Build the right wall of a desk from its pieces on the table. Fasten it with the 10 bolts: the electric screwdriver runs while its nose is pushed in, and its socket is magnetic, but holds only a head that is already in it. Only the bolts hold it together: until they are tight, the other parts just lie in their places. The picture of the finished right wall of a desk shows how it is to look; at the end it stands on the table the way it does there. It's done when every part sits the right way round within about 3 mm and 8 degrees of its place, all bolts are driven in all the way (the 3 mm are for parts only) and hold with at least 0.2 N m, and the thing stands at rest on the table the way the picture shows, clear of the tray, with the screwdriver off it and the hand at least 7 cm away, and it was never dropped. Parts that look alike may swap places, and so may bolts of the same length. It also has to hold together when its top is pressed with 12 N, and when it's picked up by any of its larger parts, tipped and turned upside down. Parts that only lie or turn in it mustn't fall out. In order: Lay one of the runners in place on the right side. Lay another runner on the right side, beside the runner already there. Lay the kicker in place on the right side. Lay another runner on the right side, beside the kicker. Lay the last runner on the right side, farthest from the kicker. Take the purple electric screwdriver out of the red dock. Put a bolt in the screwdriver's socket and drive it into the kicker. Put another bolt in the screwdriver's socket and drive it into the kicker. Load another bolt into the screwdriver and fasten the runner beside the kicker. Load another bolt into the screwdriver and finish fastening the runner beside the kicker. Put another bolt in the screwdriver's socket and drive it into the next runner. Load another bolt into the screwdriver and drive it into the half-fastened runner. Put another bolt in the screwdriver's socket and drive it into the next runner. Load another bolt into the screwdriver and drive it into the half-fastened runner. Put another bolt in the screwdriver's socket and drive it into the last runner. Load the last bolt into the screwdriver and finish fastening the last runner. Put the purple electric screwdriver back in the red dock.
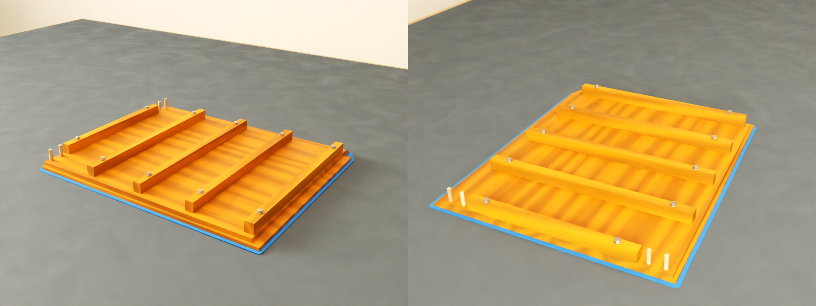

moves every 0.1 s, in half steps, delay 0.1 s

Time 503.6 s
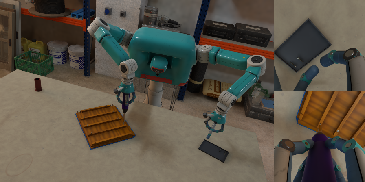C532 R509680500502600500487501599029t500479623i521500622m500522622r479500622e464598551 L635704479493600498415495552009t500511611i596500608m500489611r403500608e684619528

Rt501524486i466500477m506468479 L561544460501482488500
Rt501524486m506468479 L562552462501482488500
Rt501524486m506468480 L546552473501488490500
Rt501524486i465500476m506468479 L527548484500494494500
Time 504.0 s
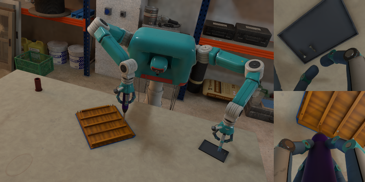C532 R509679500502600500487501599029t500479623i521500622m500522622r479500622e463598551 L647715471501600500409501541009t500511611i596500608m500489611r403500608e681626524

Rt501524486m506468479r532500479 L510534495
Rt501524486i465500477m506468480 L502520500498498498500
Rt501524486i466500477m506468479
Rt501524486m506468479
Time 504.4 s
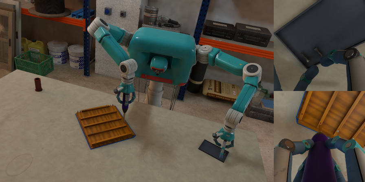C532 R509679500502600500487501599029t500479623i521500622m500522622r479500622e463598551 L648721470503600499408503540009t500511611i596500608m500489611r403500608e680629523

Rt501524486m506468480
Rt501524486m506468479 L500496502
Rt501524486m506468479
Rt501524486m506468479
Rt501524486m506468479
Rt501524486m506468479
Rt501524486m506468479
Rt501524486m506468479
Rt501524486m506468479
Rt501524486m506468479
Rt501524486m506468479
Rt501524486m506468479
Rt501524486m506468479
Rt501524486m506468479
Rt501524486m506468479
Rt501524486m506468479
Rt501524486m506468479
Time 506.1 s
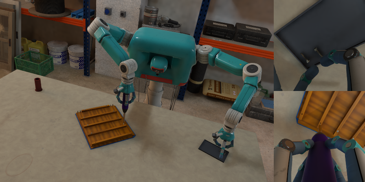C532 R509679500502600500487501599029t500479623i521500622m500522622r479500622e463598551 L648720470503600499408503540009t500511611i596500608m500489611r403500608e680629523

Rt501524486m506468479
Rt501524486m506468479
Rt501524486m506468479
Rt501524486m506468479
Rt501524486m506468479
Rt501524486m506468479
R498498502t501524486m506468479 L500500502
R496502502t501524486m506468479 L500504502
R496504502t501524486m506468479 L502514502
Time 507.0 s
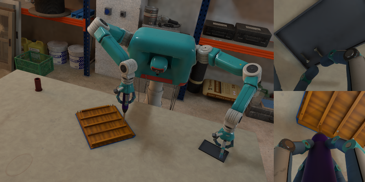C532 R508680500502600500487501599029t500479623i521500622m500522622r479500622e463598551 L648721470503600499408503540009t500511611i596500608m500489611r403500608e680629523

R500504502t501524486i465500477m506468479 L502522502
R502504502t501524486m506468479 L502524502
Rt501524486m506468479 L502522500
R500498502t501524486m506468479 L500516502
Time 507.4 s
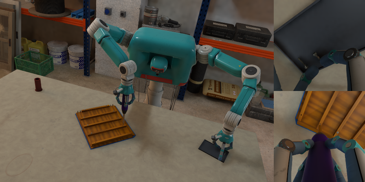C532 R508682500502600500487501599029t500479623i521500622m500522622r479500622e463599551 L648726470503600499408503540009t500511611i596500608m500489611r403500608e679633522

R500498502t501524486m506468479 L500510504
R500498502t501524486m506468479 L502506502
R500498502t501524486m506468480 L502502502e496498496
R500500502t501524486m506468480e504498498
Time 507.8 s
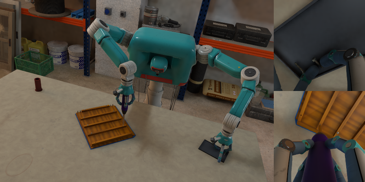C532 R508682500502600500487501599029t500479623i521500622m500522622r479500622e463600551 L648728470503600499408503540008t500511611i596500608m500489611r403500608e678633521

R500500502t501524486i466500477m506468479 L502500502
Rt501524486m506468479
R500500502t501524486m506468479
Rt501524486i465500476m506468479
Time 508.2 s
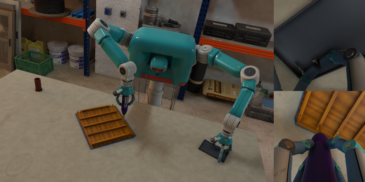C532 R508683500502600500487500599029t500479623i521500622m500522622r479500622e464599550 L648728470503600499408503540008t500510610i596500608m500489611r403500608e677632521

Rt501524486m506468479 Lt500502502
Rt501524486i465500477m506468479
Rt501524486m506468479 Lm500499501
R502494500t501524486m506468479 Lt500497502m500504501
R500500502t501524486m506468479 Lt500496501
R500504502t501524486m506468479 Lt500496501m500505500
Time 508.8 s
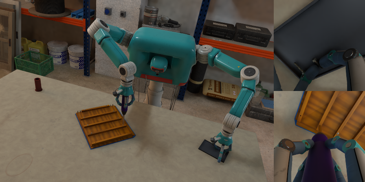C532 R508684500502600500487501599029t500479623i521500623m500522622r479500622e464599550 L648728470503600499408503540003t500508611i596500608m500492611r403500608e677632521

R502504502t501524486m506468479 Lt500496500m500505500
R502502502t501524486i465500476m506468479 Lt500500501m500501500
R502502502t501524486m506468479 Lt500499499i498500502m500503498r501500501
R502502500t501524486m506468479 Lt500498498i496500503m500504496r504500503
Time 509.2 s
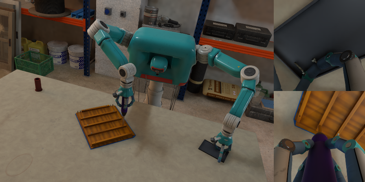C532 R508686500502600500487501599029t500479623i521500622m500522622r479500622e464600550 L648728470503600499408503540000t500506610i596500609m500494611r404500608e677632521

R502504502t501524486i466500477m506468479 Lt500497498i495500504m500505496r505500504
R500506502t501524486m506468480 Li495500504m500505497r505500504
R500508502t501524486m506468480 Li495500503r505500504
Rt501524486m506468480 Li495500503r505500504
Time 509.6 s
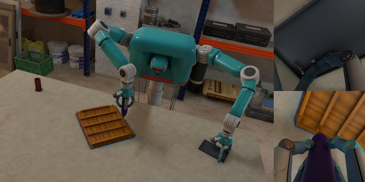C532 R508686500502600499487501599029t500479623i521500622m500522622r479500622e464601549 L648728470503600499408503540000t500505610i590500613m500494610r409500613e677632521

Rt501524486m506468480 Li496500503r505500503
Rt501524486i466500478m506468480 Li498500502r504500503
R498506502t501524486m506468480
Rt501524486m506468480 Li496500503r505500503
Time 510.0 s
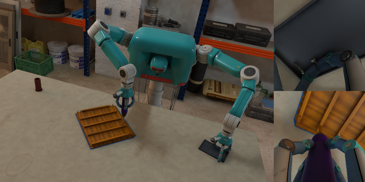C532 R508686500502600499487501599029t500479623i521500622m500522622r479500622e464601549 L648728470503600499408503540000t500505610i589500614m500494610r411500614e677632521

Rt501524486m506468480 Li495500503r503500502
Rt501524486m506468480 Li495500503
Rt501524486m506468480 Li495500503m500506496r505500503
R500506504t501524486m506468480 Lt500497498i494500504
